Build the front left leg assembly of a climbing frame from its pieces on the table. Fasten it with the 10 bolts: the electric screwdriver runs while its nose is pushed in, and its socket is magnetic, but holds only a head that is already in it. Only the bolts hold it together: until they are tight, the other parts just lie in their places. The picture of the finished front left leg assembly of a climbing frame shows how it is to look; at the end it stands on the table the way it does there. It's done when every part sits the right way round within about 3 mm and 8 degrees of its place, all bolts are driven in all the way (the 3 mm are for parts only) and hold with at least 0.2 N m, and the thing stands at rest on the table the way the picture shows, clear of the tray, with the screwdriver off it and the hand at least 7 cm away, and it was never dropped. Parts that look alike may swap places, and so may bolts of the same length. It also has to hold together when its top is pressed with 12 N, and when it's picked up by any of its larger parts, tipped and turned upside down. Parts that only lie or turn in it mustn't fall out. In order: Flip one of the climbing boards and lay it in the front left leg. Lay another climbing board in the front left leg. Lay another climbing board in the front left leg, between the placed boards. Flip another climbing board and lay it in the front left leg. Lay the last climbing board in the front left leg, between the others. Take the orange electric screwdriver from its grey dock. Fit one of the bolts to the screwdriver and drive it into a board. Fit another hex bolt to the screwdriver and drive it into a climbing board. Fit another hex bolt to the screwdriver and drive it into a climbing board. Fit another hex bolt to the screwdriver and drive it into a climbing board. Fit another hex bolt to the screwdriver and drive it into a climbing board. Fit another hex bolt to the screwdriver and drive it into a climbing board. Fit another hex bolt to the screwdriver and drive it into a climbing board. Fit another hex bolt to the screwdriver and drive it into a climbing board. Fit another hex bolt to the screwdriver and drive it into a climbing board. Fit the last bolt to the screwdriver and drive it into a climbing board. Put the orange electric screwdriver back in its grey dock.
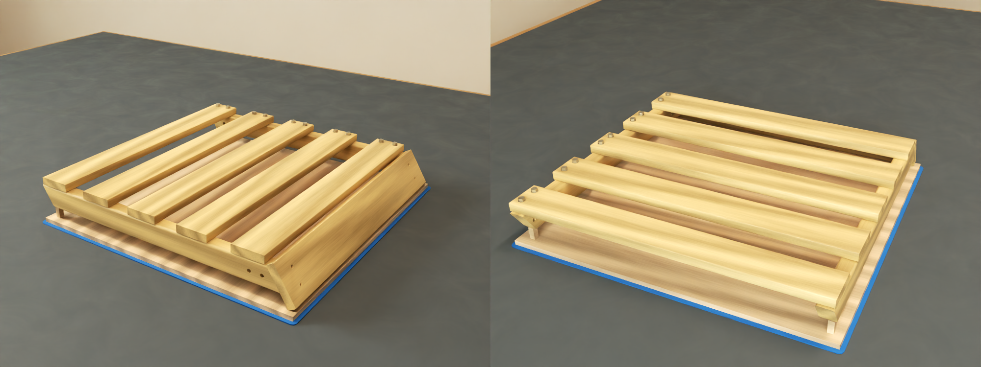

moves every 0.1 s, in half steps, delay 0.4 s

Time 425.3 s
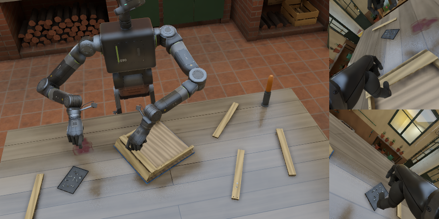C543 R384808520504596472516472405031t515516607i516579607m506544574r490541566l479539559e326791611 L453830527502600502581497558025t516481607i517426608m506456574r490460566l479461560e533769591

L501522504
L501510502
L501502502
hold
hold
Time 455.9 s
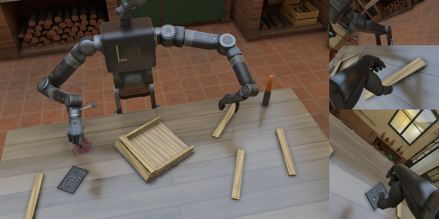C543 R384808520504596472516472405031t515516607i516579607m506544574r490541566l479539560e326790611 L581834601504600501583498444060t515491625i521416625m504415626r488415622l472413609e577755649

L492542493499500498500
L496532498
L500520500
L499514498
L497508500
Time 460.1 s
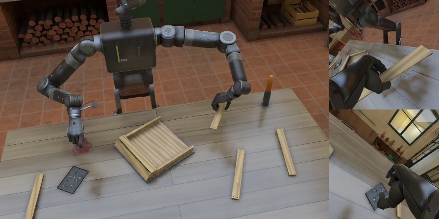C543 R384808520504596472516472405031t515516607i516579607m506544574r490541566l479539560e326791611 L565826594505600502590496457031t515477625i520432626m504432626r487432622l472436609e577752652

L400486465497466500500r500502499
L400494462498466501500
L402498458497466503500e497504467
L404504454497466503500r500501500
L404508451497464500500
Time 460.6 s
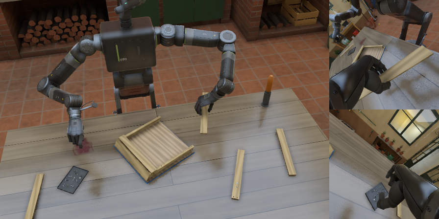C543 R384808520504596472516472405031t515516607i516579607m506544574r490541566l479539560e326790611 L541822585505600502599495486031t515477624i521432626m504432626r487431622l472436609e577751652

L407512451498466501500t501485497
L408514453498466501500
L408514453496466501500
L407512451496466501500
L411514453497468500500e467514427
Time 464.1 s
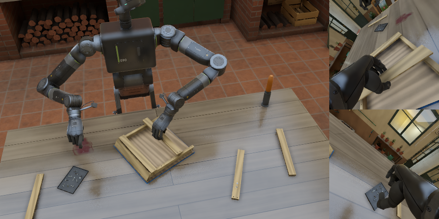C543 R384808520504596472516472405031t515516607i516579607m506544574r490541566l479539560e326791611 L482836556502600501582497557031t515477624i521432626m504432626r487431622l472436609e562765616

L512516508
L507512505
L503508503
hold
L500500500
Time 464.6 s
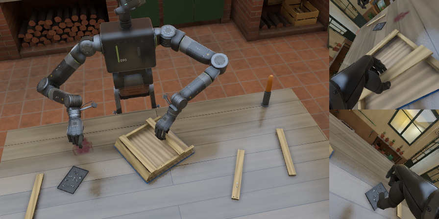C543 R384808520504596472516472405031t515516607i516579607m506544574r490541566l479539560e326791611 L486839558502600501583497556031t515477624i521432626m504432626r487431622l472436609e564766619

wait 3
Lr501502500
L501502502
hold
L501504502
L501502502
L501504502
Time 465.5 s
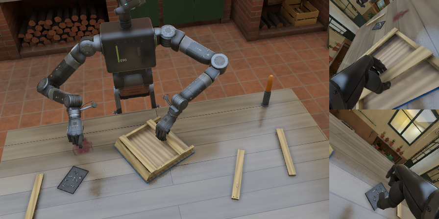C543 R384808520504596472516472405031t515516607i516579607m506544574r490541566l479539560e326791611 L487841559502600501583497556031t515477624i521432626m504432626r487432622l472436609e564766620

Lt501485497m500505498
Li500509498m500506498r500503499l500502500
Li500509498m500506498r500503499
Lt501488497m501505499
Lt501487497
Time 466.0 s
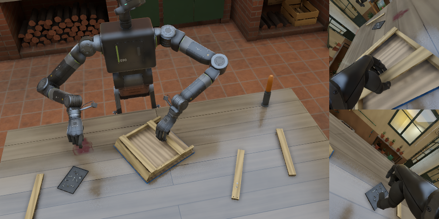C543 R384808520504596472516472405031t515516607i516579607m506544574r490541566l479539560e326791611 L487842559502600501583497556028t515476624i521433625m504433625r488432622l472436609e564767620

L501498502t501486497l501501500
Lm500504499
hold
hold
hold
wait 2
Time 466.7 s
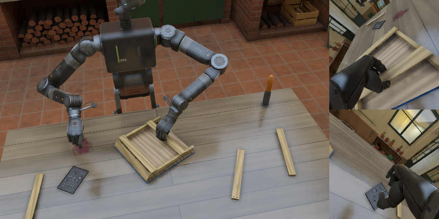C543 R384808520504596472516472405031t515516607i516579607m506544574r490541566l479540560e326791611 L487842559502600501583497556024t515474624i521435625m504435625r488434621l473439609e564767620

hold
Lt501487497
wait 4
Lt501488497
hold
hold
L498500501t501487497
L497500503
Li500510498m500505499
L498500504l500501500
Li500508498l500499500
Lt501487497i499509498
Lt501489498i499508498l500501500
Lt500490498i499507498r499500500
Lt500492498i500506498m500503499
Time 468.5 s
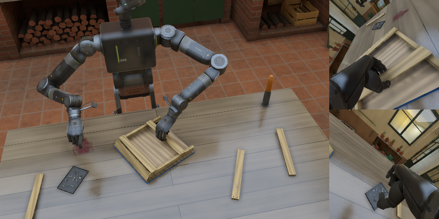C543 R384808520504596472516472405031t515516607i516579607m506544574r490541566l479540560e326791611 L486842559502600501583498556024t515474624i521435626m504435626r488434621l473439609e564767620

Ll500501500
Lt501493499
Lt501492499
Lt501489498i500507498m500504499
hold
Lt501490498m500503499
Lt500492498i499506499
Li499505499
Lt500493499
hold
Lt500496499i500503499m500502499
Lt500499500i500501500m500501500
Lt500501500i500499500m500499500r500499500l500499500
Lt500501500i500498500m500498500r500498500l500498500
Lt500502500i500497500m500497500r500497500l500496500
Lt500503500i500496500m500496500r500496500l500496500
Lt500505500i500492500m500493500r500494500l500491500
Lt500502500i500494500l500489500
Ll500490500
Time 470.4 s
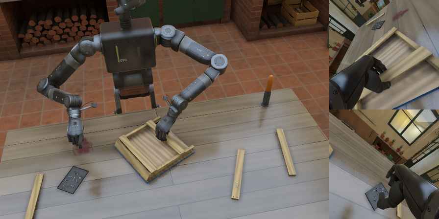C543 R384808520504596472516472405031t515516607i516579607m506544574r490541566l479540560e326791611 L486842559502600501583497556028t515477625i521434626m504434626r487433621l473439609e564767620

Li500500499m500499500l500494500
L500496500
L500488500
L500478500
L500462503
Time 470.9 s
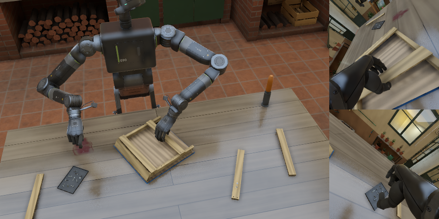C543 R384808520504596472516472405031t515516607i516579607m506544574r490541566l479540560e326791611 L486842559502600501583497556039t515480625i521426626m504426626r487427621l473426609e564767620

L500452503
L500446503
L501450502
L501462502
L500474500t500499500
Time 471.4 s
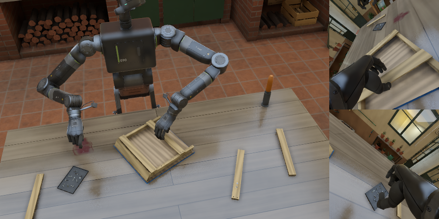C543 R384808520504596472516472405031t515516607i516579607m506544574r490541566l479540560e326791611 L486837559502600501583498556039t515480625i521427625m504426626r487427621l472425609e564766620

L501488502
hold
hold
hold
hold
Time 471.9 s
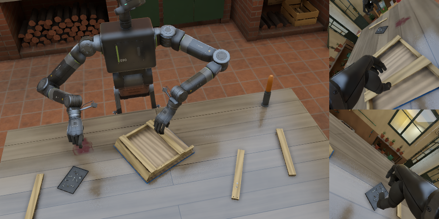C543 R384808520504596472516472405031t515516607i516579607m506544574r490541566l479540560e326791611 L486827559502600501583497556038t515480625i521427625m504426626r487427621l472425609e566761621

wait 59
Lt500501500r500499500l500499500
L509492498500494500500t500505500i500495501m500495500r500494500l500494500
L521482494497486500500
L544464488493474501500i500496500
L564448484490460500500l500499500
L579436480487450500500
L583430479486446501500
L587426477487446503500
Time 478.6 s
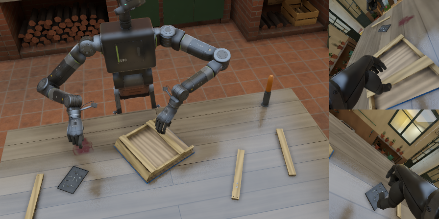C543 R384808520504596472516472405031t515516607i516579607m506544574r490541566l479540560e326791611 L489825558502600500579498561046t515483625i521422626m504422626r487422621l472419609e567760622

L585426478488446504500
L585428478487444506500e514472543
L588430478485444507500
L587432477485446507500
L581436479486450508500
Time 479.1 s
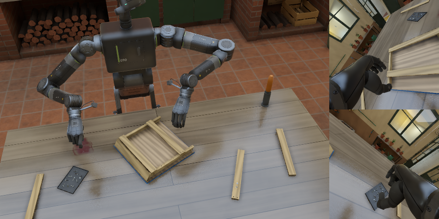C543 R384808520504596472516472405031t515516607i516579607m506544574r490541566l479540560e326791611 L511808553503599490545508589048t515484625i521422625m504422626r487421621l472419609e574755636

L564446484489460506500
L545462489493472503500
L523478494496484501500
L507490497498494501500
hold
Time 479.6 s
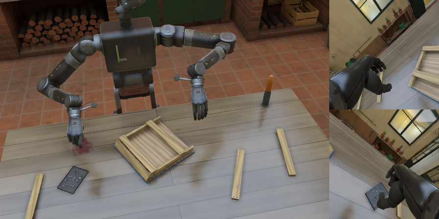C543 R384808520504596472516472405031t515516607i516579607m506544574r490541566l479540560e326790611 L533790547503598479498521598048t515484625i521422625m504422626r487421621l472419609e577750646

hold
hold
B501499500
B506492500
L500500500 B514480500
B522467500
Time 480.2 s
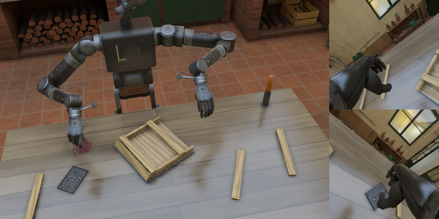C543 R384808520504596472516472405031t515516607i516579607m506544574r490541566l479540560e326790611 L538787546503597477488523597048t515484625i521422625m504422626r487421621l472419609e577749647

B529457499
B533452499
B532453499
B529458500
B522468500
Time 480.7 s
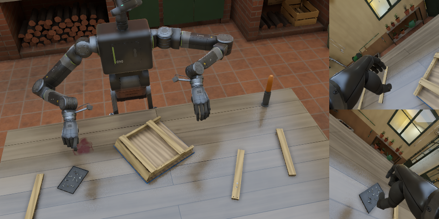C543 R377808513504596472516472405031t515516607i516579607m506544574r490541566l479540560e320790605 L530787539503597477488523596048t515484625i521422625m504422626r487421621l472419609e570749640

B513481500
L508498509
hold
hold
hold
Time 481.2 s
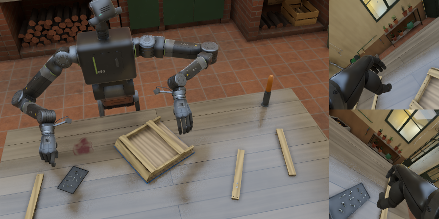C543 R356809494505596473515472405031t515516607i516579607m506544574r490541566l479540560e300790586 L510787519504597478489523597048t515484625i521422625m504422626r487421621l472419609e551749622

hold
hold
hold
hold
hold
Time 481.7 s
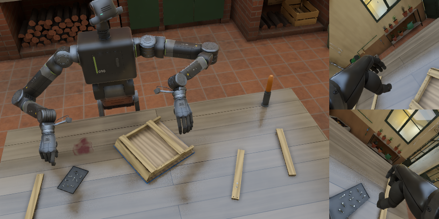C543 R357808495504596472515472405031t515516607i516579607m506544574r490541566l479540560e299790585 L511787520503597477489523597048t515484625i521422625m504422626r487421621l472419609e550749620

hold
hold
Rt501499502i500501503m500500502
Rt502494510i500508512m499501516r500498508l500499502
Rt502485515i502518516m498519539r499504532l501498520
